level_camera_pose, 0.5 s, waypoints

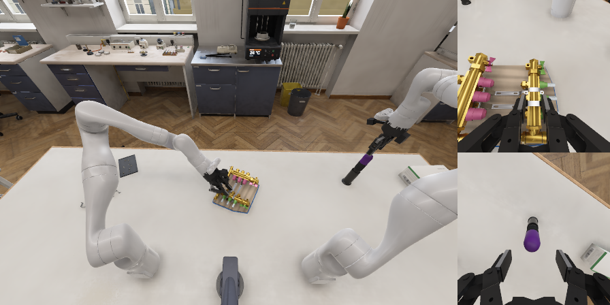R 656 563 542, 0 100 0, 88 0 48, 71. L -10 744 446, 63 71 -31, -44 0 -90, 25. Camera 826, 0 73 68, 100 0 0
R664641386500600500588500548071 L498686362563571469456500410025

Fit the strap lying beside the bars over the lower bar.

R664641386500600501588500548071 L498691362563572470457500410022
